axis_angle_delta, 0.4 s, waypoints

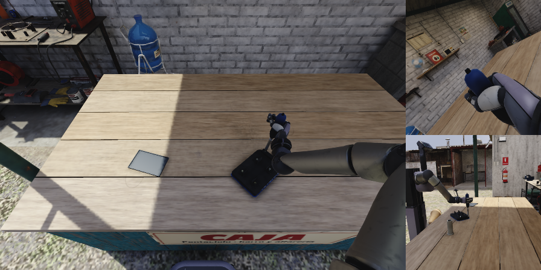R 615 -261 193, 88 47 2, 47 -88 -3, 0, tips 12 40 101, 17 39 104, 4 39 102, -10 38 100. Base. Head 0 50. Camera 129 -2 662, 64 0 -77, 0 -100 0

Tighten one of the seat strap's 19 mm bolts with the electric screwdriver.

position: -0.2 0.2 0.0; rotation: -0.27 0.96 -0.04 0.2; thumb: 1.1 2.2 -1.2; index: -0.2 -2.5 -1.7; middle: 0.0 -0.4 -0.3; ring: 0.0 -0.2 -0.1
base: 0.0 0.0 0.0
